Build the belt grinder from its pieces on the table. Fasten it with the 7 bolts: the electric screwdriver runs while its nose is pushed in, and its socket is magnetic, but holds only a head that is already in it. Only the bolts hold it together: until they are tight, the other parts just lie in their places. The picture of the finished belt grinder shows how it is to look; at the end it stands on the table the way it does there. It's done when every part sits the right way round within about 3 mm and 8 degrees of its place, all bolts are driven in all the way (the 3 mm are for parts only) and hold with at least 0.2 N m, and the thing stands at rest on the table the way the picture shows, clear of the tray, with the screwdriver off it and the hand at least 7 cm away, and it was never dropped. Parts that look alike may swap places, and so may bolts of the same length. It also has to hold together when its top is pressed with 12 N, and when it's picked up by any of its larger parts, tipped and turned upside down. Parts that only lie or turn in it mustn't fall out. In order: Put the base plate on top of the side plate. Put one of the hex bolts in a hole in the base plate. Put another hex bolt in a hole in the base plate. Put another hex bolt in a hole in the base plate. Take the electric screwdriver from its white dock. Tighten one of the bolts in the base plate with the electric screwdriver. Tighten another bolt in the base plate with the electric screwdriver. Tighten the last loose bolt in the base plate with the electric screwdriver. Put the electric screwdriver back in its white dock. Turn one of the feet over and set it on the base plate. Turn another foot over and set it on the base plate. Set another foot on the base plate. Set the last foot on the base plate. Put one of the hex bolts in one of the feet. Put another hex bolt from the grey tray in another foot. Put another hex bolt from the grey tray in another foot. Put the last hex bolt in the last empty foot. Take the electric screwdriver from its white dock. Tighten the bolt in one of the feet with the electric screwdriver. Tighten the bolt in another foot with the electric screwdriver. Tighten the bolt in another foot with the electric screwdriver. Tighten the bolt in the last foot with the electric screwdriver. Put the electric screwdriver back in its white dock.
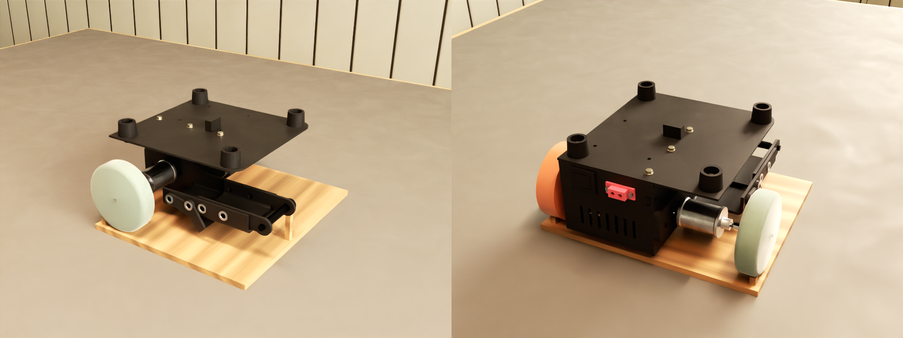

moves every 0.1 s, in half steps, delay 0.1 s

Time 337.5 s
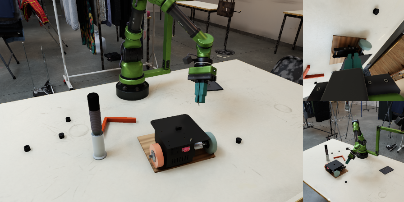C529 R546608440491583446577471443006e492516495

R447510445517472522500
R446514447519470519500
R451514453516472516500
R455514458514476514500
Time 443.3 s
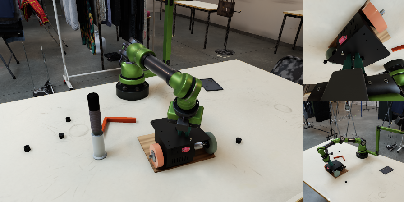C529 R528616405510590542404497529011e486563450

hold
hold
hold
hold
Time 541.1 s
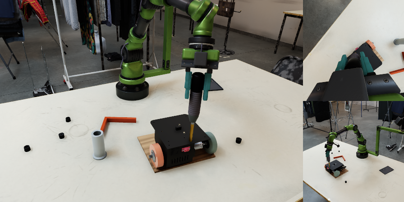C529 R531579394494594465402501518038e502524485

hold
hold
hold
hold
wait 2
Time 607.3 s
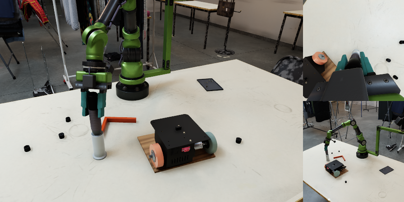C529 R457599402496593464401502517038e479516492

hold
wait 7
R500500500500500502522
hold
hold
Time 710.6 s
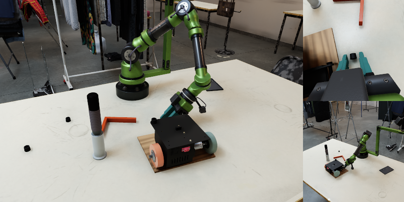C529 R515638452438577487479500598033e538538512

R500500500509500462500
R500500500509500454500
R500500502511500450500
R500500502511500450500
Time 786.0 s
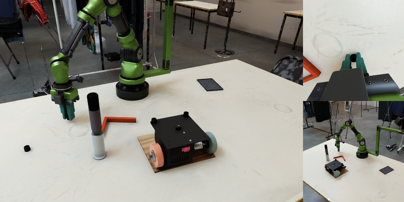C529 R418636456501600501405500531018e460521486

R565468460504486497500
R574470457504484497500
R578470454504482499500
R578470454504482499500
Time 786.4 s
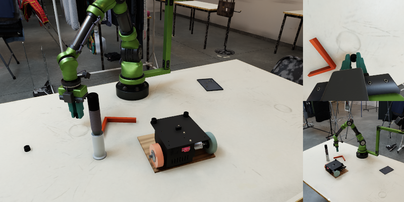C529 R431629447502600504402501521018e468519488

R576474456502484500500
R576476456502482500500
R576474454500480500500
R578472454500480502500
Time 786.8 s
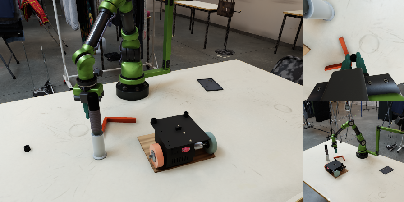C529 R448623438501600506400500507018e475517489

R578472454498480502500
R578474452498480502500
R578472450498478500500
R576470450496476501500
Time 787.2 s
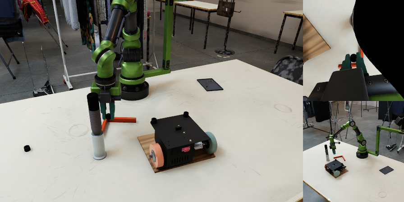C529 R466617427498600506400498492018e481518488

R575470448496474501500
R575472446498474500500
R573476447498472500500
R573482445498470500500
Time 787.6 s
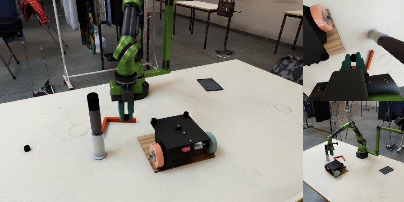C529 R480611417497600503403498475018e485520485

R572490443498468500500
R574496442498466498500
R577504444497466496500
R573510447499466496500
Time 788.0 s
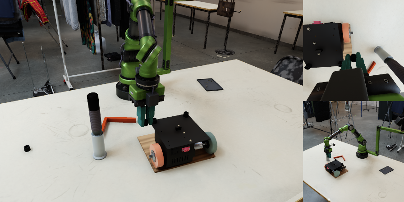C529 R499607403496600501413497450018e491527476

R566512454499470496500
R551510464499476496500
R535508477499482496500
R518506485500490498500
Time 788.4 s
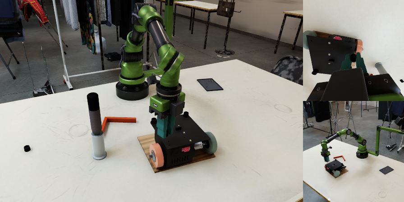C529 R513609393498600501426499432018e495536467

R507504493
R502502500
R500500500498500498500
R500498500
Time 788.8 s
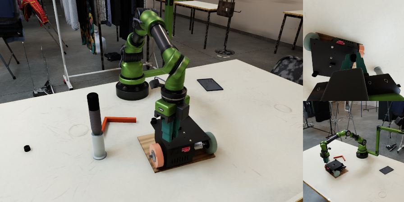C529 R515610391499600501430500429018e496539465

R500500500500500500500
R500500500
hold
hold
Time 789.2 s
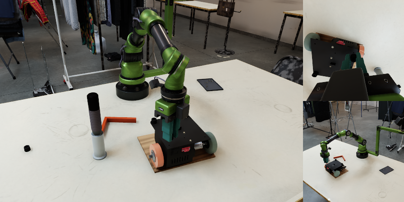C529 R515610391500600500430500429018e496538465

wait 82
R500504500
R500512500
R500520500
R500526500
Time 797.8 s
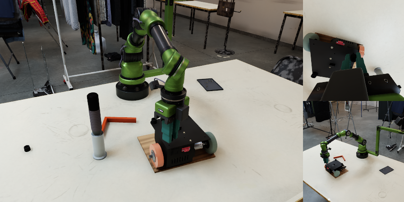C529 R515611391500600500430500429018e496539465

R500528500
R498520500
R498508500
R500502498
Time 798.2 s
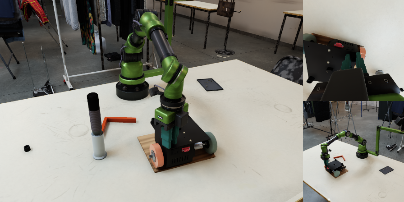C529 R515617392500600500430500429018e496540464

hold
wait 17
R502500502
hold
R502500502
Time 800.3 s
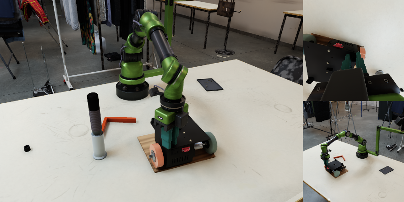C529 R515617391500600500430500429018e496540464

hold
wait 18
R500498498
R498498498
hold
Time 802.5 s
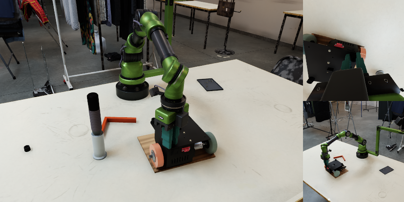C529 R515617392500600500430500429018e496540464

hold
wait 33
R500502500
hold
R500502500
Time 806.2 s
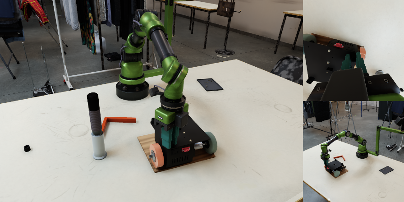C529 R515617391500600500430500429018e496540464

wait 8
R500502500500500500514
R500502500500500500512
hold
hold
hold
hold
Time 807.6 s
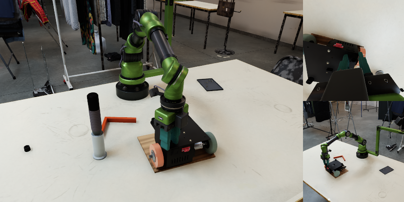C529 R515617391500600500430500429030e496540464

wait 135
R500498500
R500496498
R500490498
R500484500
R498476502
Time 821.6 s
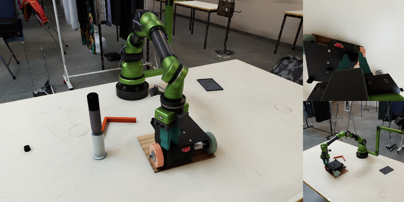C529 R515616391500600500430500429030e496540464

R490472499500502500500
R477470495500506500500
R457474494502512500500
R436482491502516500504
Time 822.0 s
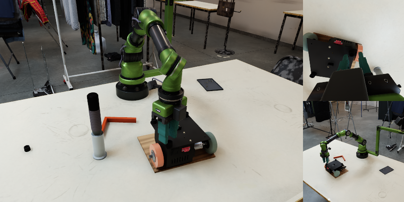C529 R513610391500600500428500430030e495538465

R416490490502520502500
R403494490502522502500
R400496491502524500500
R402496490502524500500
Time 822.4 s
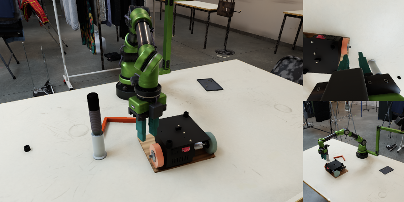C529 R495608389499600502419500441031e488537464

R402498492502524500500
R400502495502526500500
R399506499500526502500
R399506499500524502500
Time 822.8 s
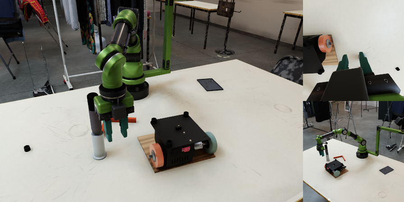C529 R473607387500600503409502458034e479539462

R399512501500524500503
R398518507500524500500
R401524515500524502500
R402528521500522502500
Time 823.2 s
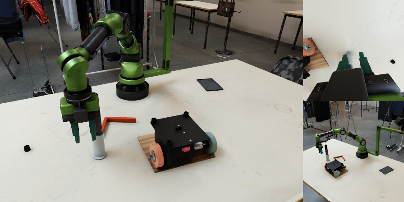C529 R451610388500600503403501476034e470542461

R405532524500522500503
R407534528498520500496
R414534533498520500500
R418534536498520500500
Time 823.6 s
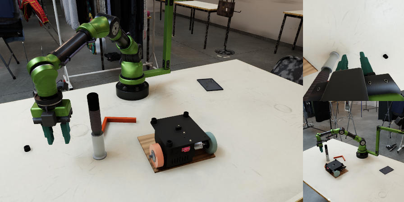C529 R432616392501600503400501490037e461544461

R419536538498518500506
R417536541498518500500
R419536540498518502500
R423538538498518502500
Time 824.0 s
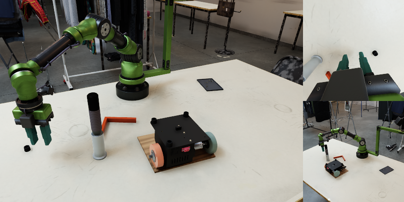C529 R412624402501600501400501507033e452545463

R432534534498516500500
R446526530498514500500e478516501
R463520522500510502500
R478512513
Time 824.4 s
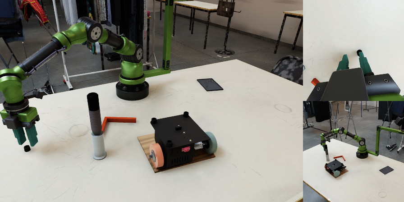C529 R397632410501600500402501519033e445549464

R489504508500502500500
R498502502
hold
hold
